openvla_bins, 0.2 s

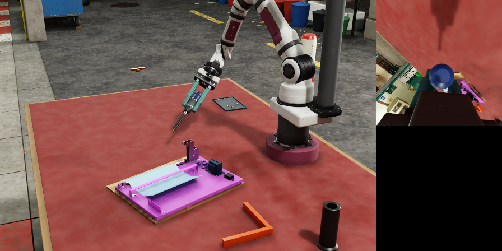R 7 -69 1670, -50 82 -26, 86 50 -7, 29. Camera 1456, -2 -92 -38

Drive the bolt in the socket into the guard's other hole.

109 127 106 150 86 122 1
